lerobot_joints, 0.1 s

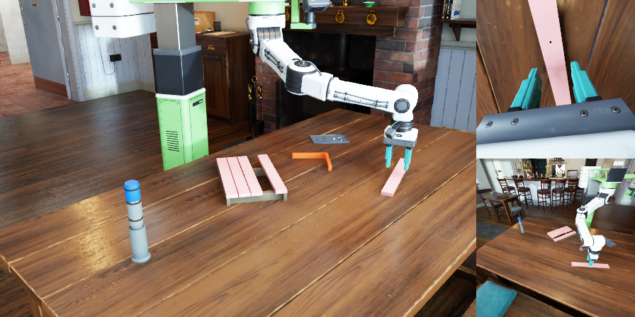R joints 56 78 -92 57 -100 82 96, 885 -240 52, -1 0 -100, -100 7 1, 47. Torso joints 369. Base. Camera 1017 -1699 625, -41 84 -36, 90 43 -3
{"j1.pos": 56.2, "j2.pos": 77.6, "j3.pos": -91.9, "j4.pos": 57.4, "j5.pos": -99.5, "j6.pos": 81.9, "j7.pos": 95.8, "grip.pos": 50, "t1.pos": 369.3, "forward.pos": 0.0, "left.pos": 0.0, "turn_left.pos": 0.0}

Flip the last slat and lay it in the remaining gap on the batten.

{"j1.pos": 56.1, "j2.pos": 77.5, "j3.pos": -91.8, "j4.pos": 57.5, "j5.pos": -99.4, "j6.pos": 81.9, "j7.pos": 95.9, "grip.pos": 50, "t1.pos": 369.3, "forward.pos": -0.1, "left.pos": 0.2, "turn_left.pos": 0.0}
